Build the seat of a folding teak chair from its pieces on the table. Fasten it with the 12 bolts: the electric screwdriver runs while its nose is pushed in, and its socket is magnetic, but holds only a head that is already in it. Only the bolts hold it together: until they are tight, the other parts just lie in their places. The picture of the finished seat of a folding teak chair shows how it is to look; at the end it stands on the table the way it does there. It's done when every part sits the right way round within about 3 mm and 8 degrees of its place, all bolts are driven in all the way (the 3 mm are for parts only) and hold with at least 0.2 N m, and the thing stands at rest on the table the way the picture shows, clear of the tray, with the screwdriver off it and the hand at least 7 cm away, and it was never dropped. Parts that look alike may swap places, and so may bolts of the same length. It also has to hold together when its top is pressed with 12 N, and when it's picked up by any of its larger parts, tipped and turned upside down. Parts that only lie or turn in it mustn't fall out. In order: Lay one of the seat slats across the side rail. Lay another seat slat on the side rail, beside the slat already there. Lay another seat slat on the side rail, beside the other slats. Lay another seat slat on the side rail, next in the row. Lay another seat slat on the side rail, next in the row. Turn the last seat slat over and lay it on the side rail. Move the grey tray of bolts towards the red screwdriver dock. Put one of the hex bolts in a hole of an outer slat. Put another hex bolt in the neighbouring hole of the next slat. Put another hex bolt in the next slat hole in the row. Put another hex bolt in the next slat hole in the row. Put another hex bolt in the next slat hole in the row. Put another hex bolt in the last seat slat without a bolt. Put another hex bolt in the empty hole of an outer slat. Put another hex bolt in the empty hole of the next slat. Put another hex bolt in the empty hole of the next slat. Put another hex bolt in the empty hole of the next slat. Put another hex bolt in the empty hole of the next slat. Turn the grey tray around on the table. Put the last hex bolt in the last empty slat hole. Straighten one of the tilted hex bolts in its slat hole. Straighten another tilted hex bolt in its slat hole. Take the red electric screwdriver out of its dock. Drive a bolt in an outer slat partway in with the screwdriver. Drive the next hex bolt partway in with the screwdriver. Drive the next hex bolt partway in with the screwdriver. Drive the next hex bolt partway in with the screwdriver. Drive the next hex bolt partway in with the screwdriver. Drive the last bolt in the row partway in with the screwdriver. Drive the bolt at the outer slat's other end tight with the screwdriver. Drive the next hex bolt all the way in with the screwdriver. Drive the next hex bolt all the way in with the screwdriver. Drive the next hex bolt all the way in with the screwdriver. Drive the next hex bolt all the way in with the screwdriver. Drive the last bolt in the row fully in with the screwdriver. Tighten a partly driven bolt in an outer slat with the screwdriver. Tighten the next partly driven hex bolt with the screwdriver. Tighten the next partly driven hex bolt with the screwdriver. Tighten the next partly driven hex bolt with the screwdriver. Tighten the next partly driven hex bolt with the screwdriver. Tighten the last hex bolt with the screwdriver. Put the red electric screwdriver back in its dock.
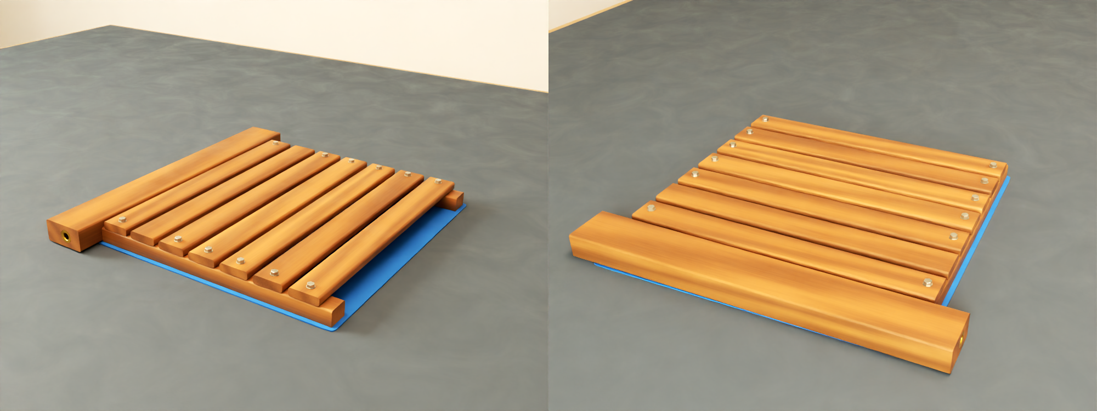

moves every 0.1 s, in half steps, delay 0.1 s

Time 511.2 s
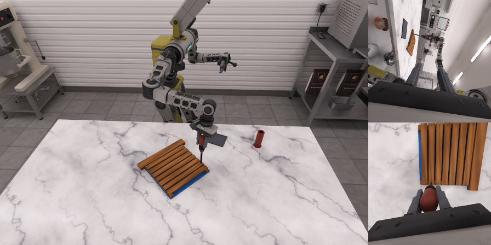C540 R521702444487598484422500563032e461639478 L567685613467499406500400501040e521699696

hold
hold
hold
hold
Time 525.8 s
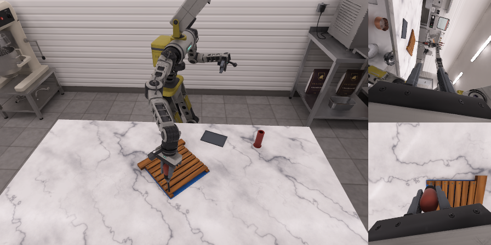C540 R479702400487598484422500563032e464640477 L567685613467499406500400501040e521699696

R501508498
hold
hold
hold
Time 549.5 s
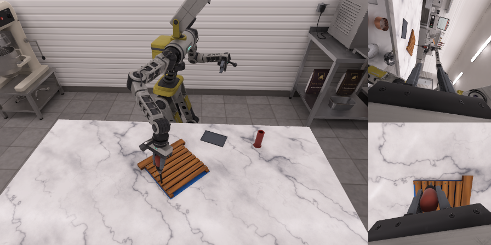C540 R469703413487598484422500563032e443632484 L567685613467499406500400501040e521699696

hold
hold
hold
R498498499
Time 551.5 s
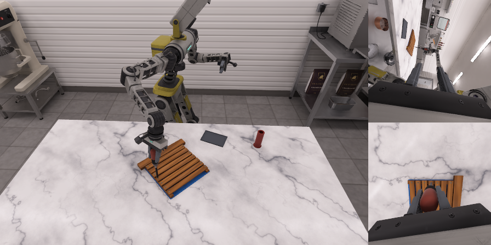C540 R463699420487598484422500563032e436628489 L567685613467499406500400501040e521699696

R500508500
R499508502
R502504501
R502504501
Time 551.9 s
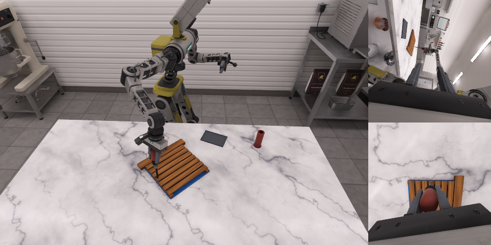C540 R463701420487598484422500563032e436628489 L567685613467499406500400501040e521699696

R501504498
hold
R500504500
hold
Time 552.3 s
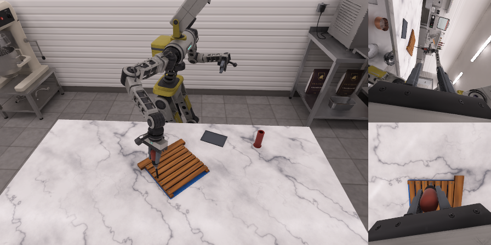C540 R463701420487598484422500563032e436628489 L567685613467499406500400501040e521699696

hold
hold
hold
R502504501
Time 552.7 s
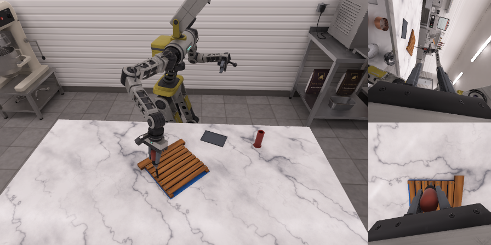C540 R464701420487598484422500563032e436628489 L567685613467499406500400501040e521699696

hold
hold
hold
hold
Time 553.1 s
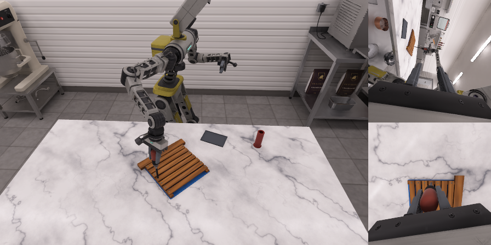C540 R464701420487598484422500563032e436628489 L567685613467499406500400501040e521699696

hold
hold
hold
hold
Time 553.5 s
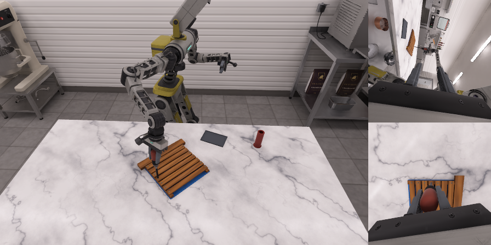C540 R464701420487598484422500563032e436628489 L567685613467499406500400501040e521699696

R500506500
R500508500
hold
hold
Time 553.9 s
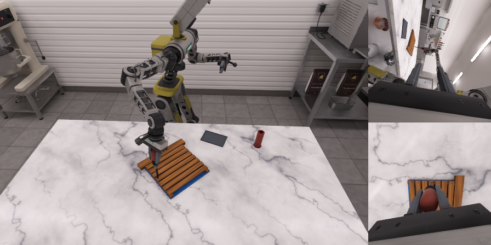C540 R464701420487598484422500563032e436628489 L567685613467499406500400501040e521699696

R502508501
hold
hold
R500508500
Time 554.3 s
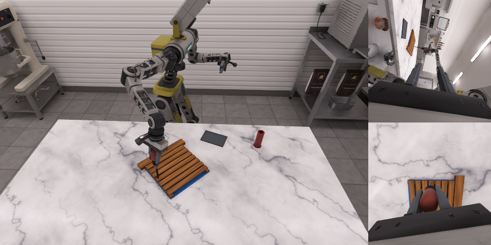C540 R464701420487598484422500563032e436628489 L567685613467499406500400501040e521699696

hold
R501508498
R500508500
hold
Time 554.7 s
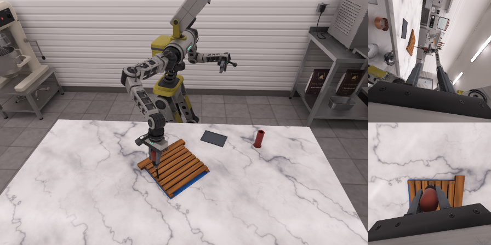C540 R464702419487598484422500563032e436629489 L567685613467499406500400501040e521699696

R500508500
R500510500
hold
hold
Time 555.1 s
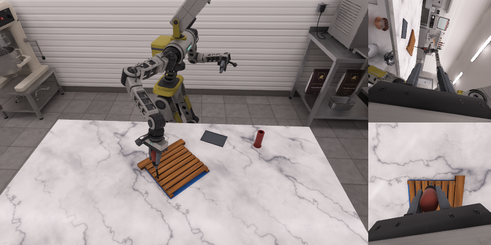C540 R464702420487598484422500563032e436629489 L567685613467499406500400501040e521699696

R500510500
hold
R500510500
hold
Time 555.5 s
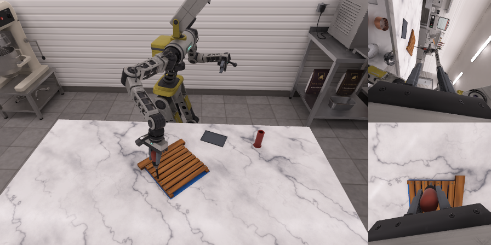C540 R464702420487598484422500563032e436629489 L567685613467499406500400501040e521699696

hold
hold
hold
hold
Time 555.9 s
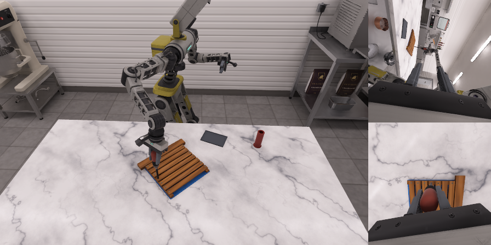C540 R464702420487598484422500563032e437629489 L567685613467499406500400501040e521699696

R500510500
hold
hold
R500510500
